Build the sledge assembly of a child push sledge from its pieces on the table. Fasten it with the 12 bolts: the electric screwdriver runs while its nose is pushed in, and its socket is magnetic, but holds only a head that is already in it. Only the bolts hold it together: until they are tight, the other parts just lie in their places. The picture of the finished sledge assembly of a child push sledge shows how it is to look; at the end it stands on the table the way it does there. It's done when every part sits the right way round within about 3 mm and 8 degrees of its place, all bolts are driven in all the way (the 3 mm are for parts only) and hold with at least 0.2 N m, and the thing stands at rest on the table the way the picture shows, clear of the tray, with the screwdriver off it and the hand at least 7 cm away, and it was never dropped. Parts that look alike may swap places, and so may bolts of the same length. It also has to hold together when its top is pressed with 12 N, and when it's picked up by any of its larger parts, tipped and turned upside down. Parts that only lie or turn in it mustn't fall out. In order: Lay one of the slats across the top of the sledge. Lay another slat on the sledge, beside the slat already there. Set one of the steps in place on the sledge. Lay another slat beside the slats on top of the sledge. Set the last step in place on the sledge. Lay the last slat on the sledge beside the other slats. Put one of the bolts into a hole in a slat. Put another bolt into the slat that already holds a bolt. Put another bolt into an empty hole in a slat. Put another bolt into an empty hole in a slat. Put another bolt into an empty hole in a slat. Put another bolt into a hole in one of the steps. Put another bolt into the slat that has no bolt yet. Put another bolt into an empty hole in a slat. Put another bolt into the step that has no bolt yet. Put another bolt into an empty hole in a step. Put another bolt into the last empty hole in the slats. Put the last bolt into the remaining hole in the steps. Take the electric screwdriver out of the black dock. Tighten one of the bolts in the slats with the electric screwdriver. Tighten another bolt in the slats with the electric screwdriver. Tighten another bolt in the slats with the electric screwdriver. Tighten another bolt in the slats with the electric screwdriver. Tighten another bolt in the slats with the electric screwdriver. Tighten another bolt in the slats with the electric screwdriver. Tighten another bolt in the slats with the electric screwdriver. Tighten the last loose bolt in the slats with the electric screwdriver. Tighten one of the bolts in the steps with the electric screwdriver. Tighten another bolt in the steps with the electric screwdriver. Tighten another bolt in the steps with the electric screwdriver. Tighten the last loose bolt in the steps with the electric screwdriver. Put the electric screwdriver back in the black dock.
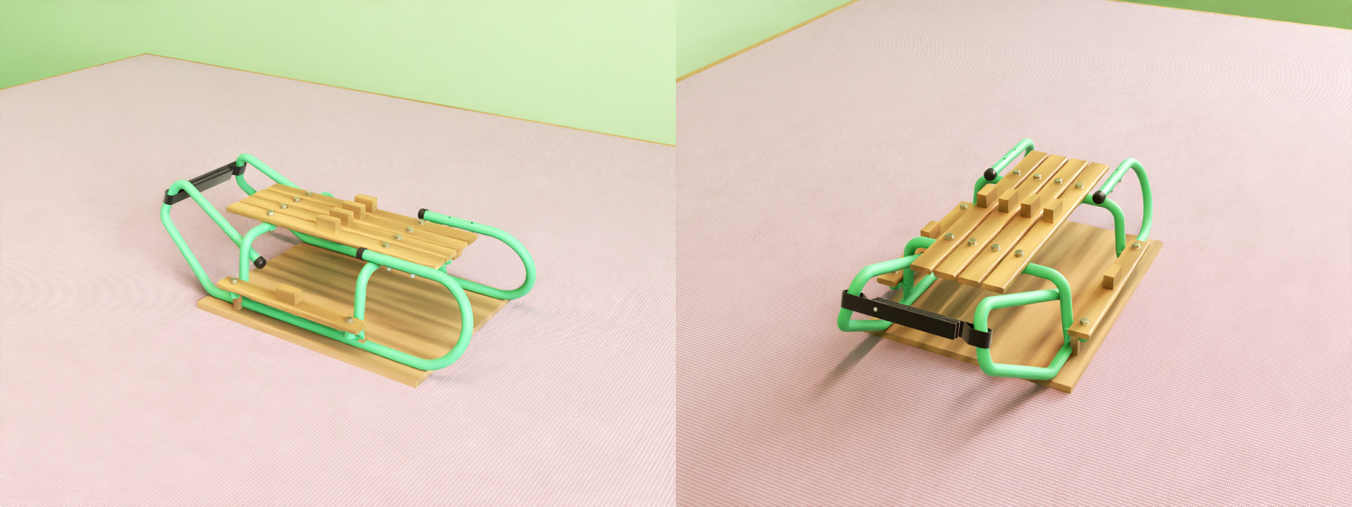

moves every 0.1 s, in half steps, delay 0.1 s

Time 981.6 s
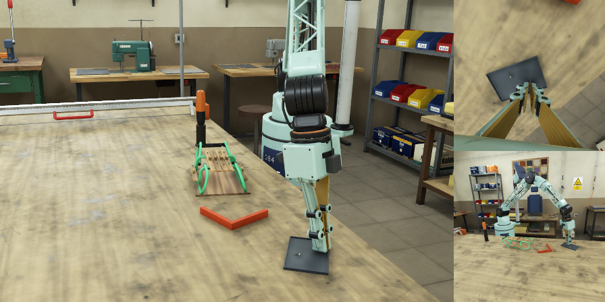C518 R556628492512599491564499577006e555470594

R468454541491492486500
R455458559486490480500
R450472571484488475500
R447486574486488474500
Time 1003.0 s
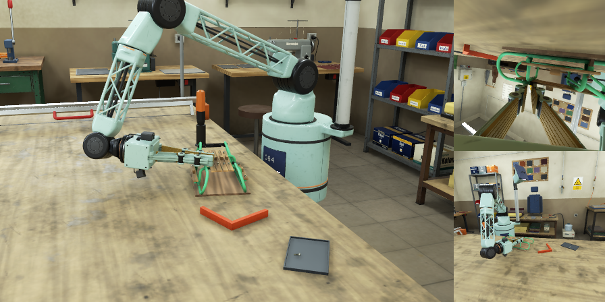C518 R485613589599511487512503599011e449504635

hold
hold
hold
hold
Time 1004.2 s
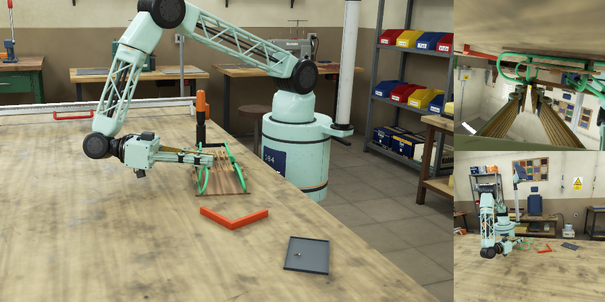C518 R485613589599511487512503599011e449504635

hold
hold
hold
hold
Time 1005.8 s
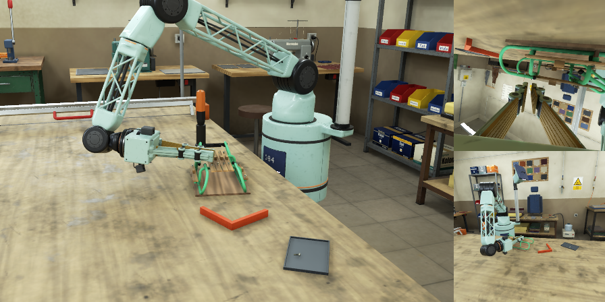C518 R486608586598515486513504599011e453497635

R548498419505504531500
R550510411506504535500
R552516407506506538500
R552518407506508541500
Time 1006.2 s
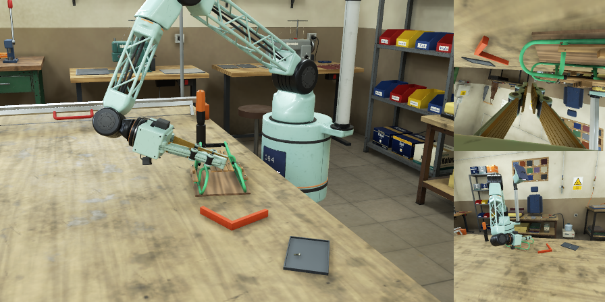C518 R498609567592538486514502599011e469483627

R552516407506508541500
R552512407506508541500
R550514405506508541500
R550514405506510541500
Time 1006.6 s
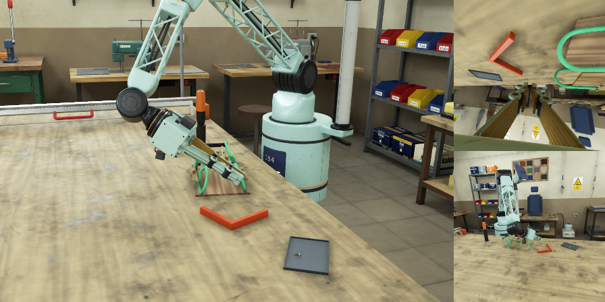C518 R509613547577562487516501599011e489472619

R550514405506510541500
R553512405506508541500
R553512405506508541500
R554512406506508541500
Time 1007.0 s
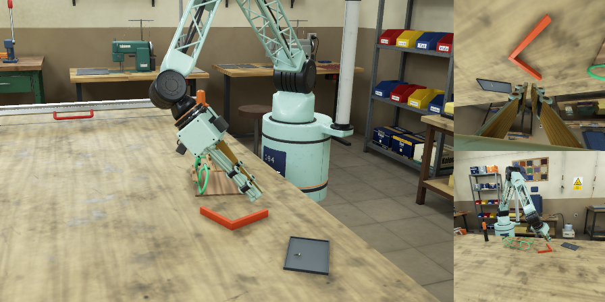C518 R519615529560579489519499598011e505467614

R553512405506506541500
R551514404506506541500
R553516402506506541500
R557516406505506539500
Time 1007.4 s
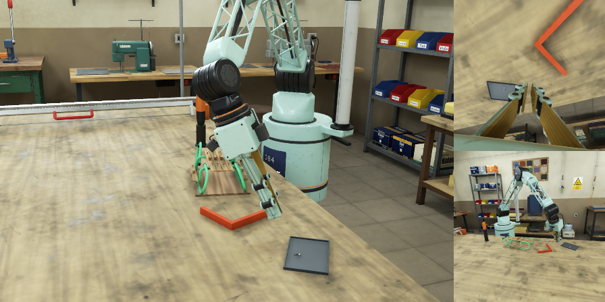C518 R532619507532595495523497597011e531467601

R555518409506506538500
R545516417506506535500
R536518430505504531500
R528518445501504525500
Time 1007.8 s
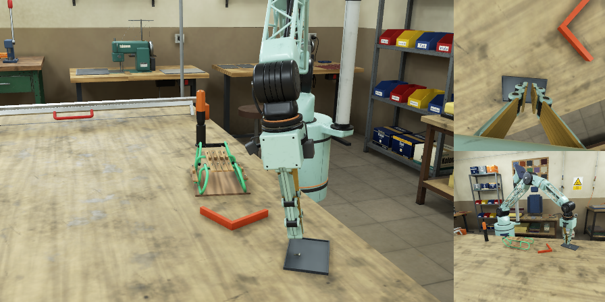C518 R542622489508600502527496596011e549477590

R519520464499502516500
R510520482498500509500
R504514493
hold
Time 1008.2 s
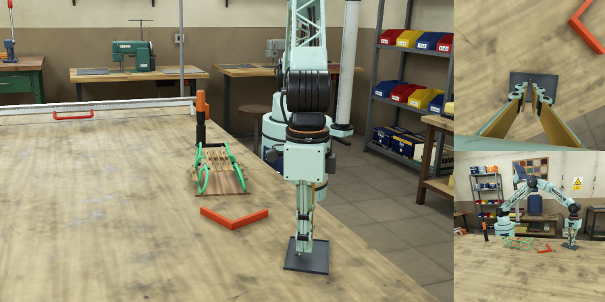C518 R545625484501600503527497596011e554482586

hold
hold
hold
hold
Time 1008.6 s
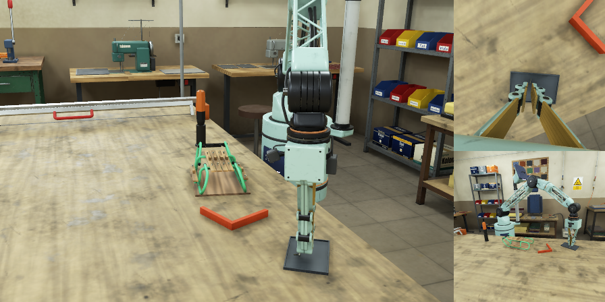C518 R545626484501600501527499596011e554482586

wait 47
R501506501501502501500
R501514501501504501500
R501520501
R500516500
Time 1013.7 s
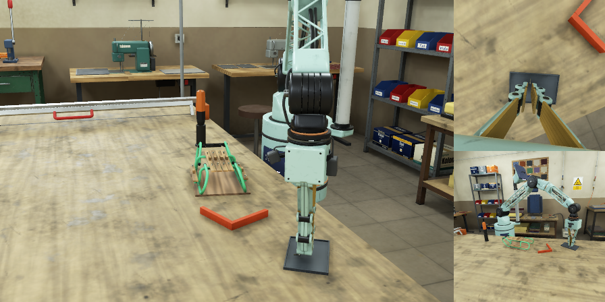C518 R545627484500600502529498596011e554483585

R500512500
R500510500500500500489
hold
hold
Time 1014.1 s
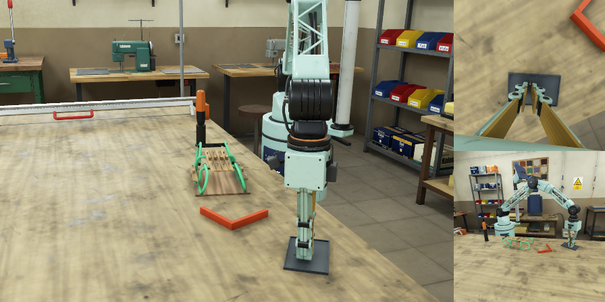C518 R545630484500600502529498596011e554484585

hold
hold
hold
hold
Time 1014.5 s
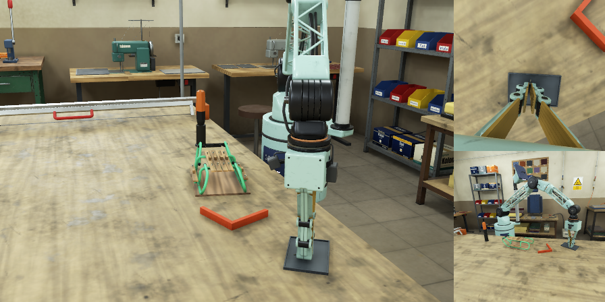C518 R545630484500600502529498596006e554484585

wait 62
R500496500
R499482501499500499500
R492464512497500495500
R479450532497498489500
R463452553495498479500
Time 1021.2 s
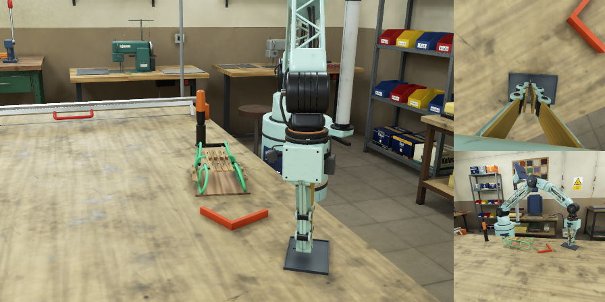C518 R543623487503600500529499596006e552477589

R452466572494496471500
R442480582493496466500
R437484586494496465500
R437484586494496465500
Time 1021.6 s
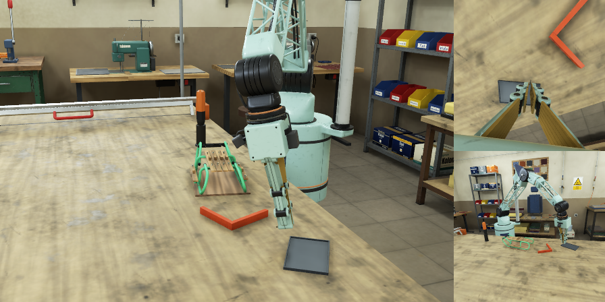C518 R532618504524597493526501596006e535465602

R437488586495494463500
R438488587495494463500
R440488585495494463500
R440486585494494465500
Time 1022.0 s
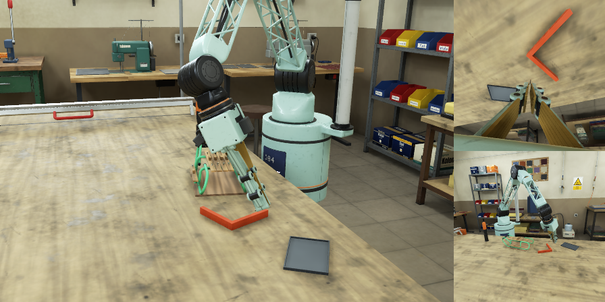C518 R519615523547588488523501597006e515462612

R442486585495494466500
R441486587497494465500
R440488585495494463500
R438486584495494463500
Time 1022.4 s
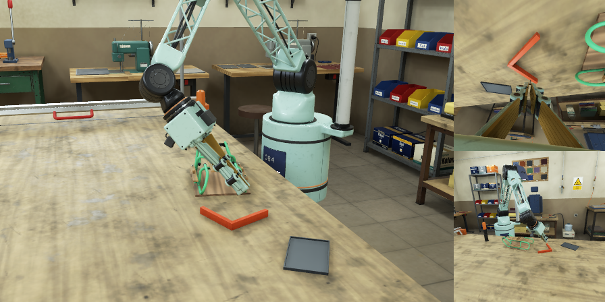C518 R506612541566573485521501598006e496466621

R440484585495492463500
R441484587495492463500
R441486587495492463500
R441486587495492463500
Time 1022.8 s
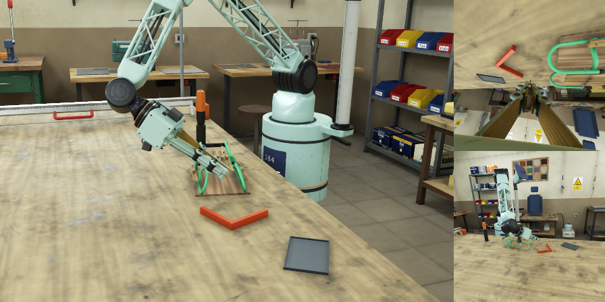C518 R493608560582554484518501598006e476475629

R441486587497492465500
R441488587495494463500
R438490587495494463500
R443504578497492465500
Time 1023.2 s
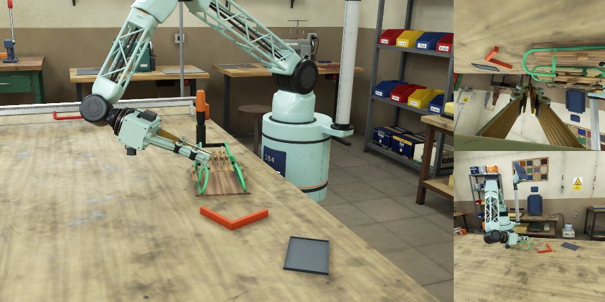C518 R479605578593533484516501599006e458487637

R458530562497492470500
R472550540497494479500
R485554519
R495544506500498497500
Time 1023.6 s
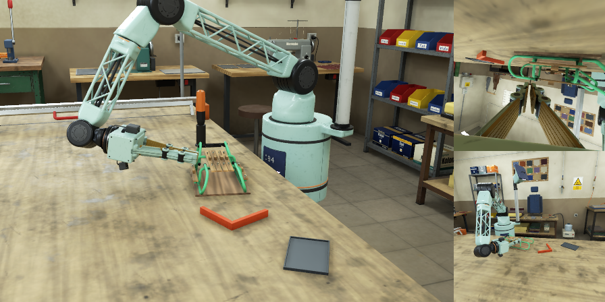C518 R472613588598518487513501599006e446505638

R499530501
R500516500
R500506500
hold
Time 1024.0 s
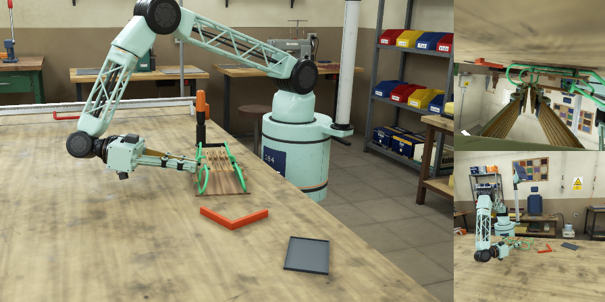C518 R472618588598518487513501599006e445508638

hold
hold
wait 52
R500504500
R501512499500500497500
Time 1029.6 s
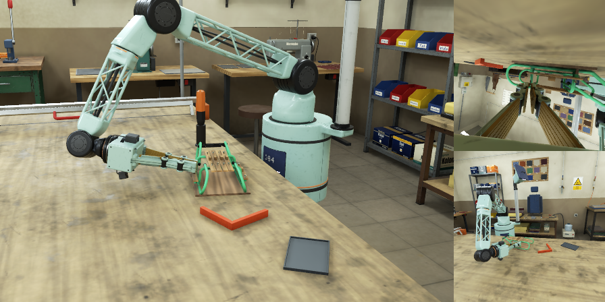C518 R472618588598518487513501599006e445508638

R501516499
R501514499
R500508500
hold
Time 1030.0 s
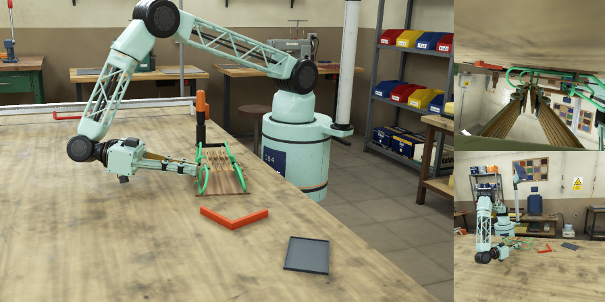C518 R473621588598516487513501599006e444511637

hold
hold
hold
hold
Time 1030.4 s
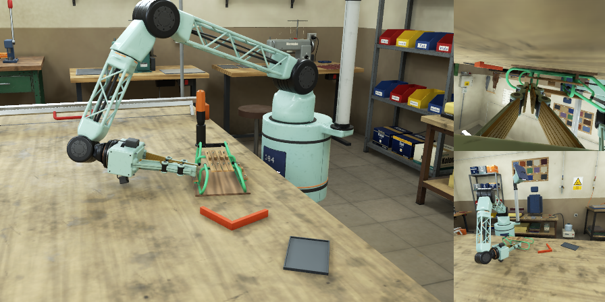C518 R472621588598517487513501599006e444511637

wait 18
R500502500
R500504500497500500500
R500504500494500500500
R500504500
R500504500
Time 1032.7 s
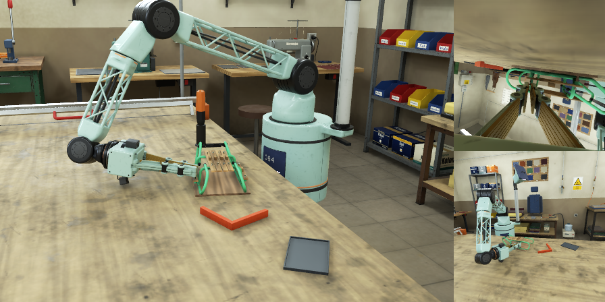C518 R472622588598517487513503599006e444512637

R500504500
hold
R500502500
R500504500
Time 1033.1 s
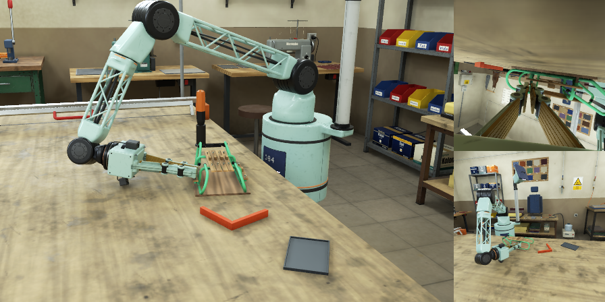C518 R473622588598517487513503599006e444512637

R500504500
R500504500
R500504500
R500504500
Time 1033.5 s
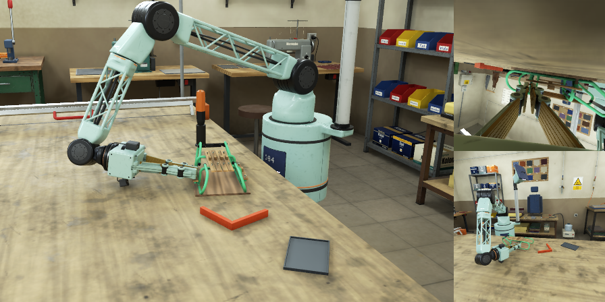C518 R473623588598517487513503599006e444513637

R500504500
R500504500
hold
hold
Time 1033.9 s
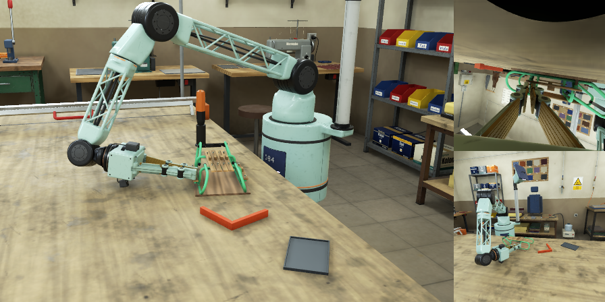C518 R472624588598516487513503599006e443514637

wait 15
R500502500500500500514
R500502500500500500505
hold
hold
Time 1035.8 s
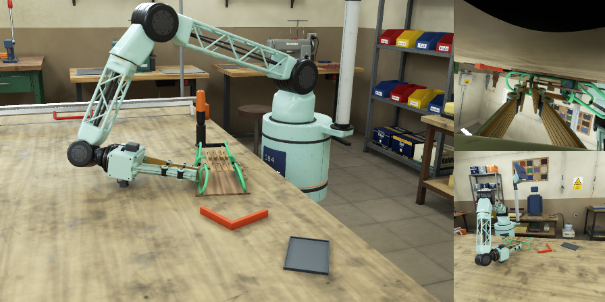C518 R472624588598516487513503599013e443514637

hold
hold
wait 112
R500496500
R500490500
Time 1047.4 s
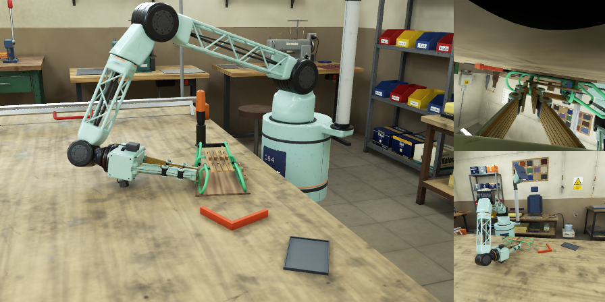C518 R472624588598516487513503599011e443514637

R500478500
R500466503500500503506
R497452519502504510500
R494444537504510517500
